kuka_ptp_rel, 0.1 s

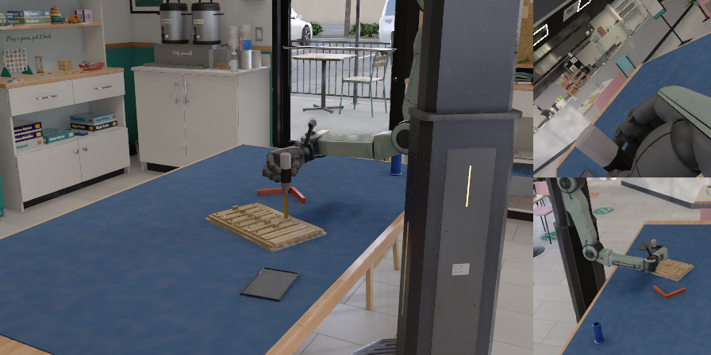R joints -50 3 82 80 -91 -9, 108 425 162, -98 1 -18, 1 100 -4, 23, tips 19 35 148, 31 77 150, 8 78 149, -14 52 67. Torso joints 706. Base. Camera -1552 682 637, 95 -12 -28, -12 -99 -1

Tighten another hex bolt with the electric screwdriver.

GRIP(7.5)
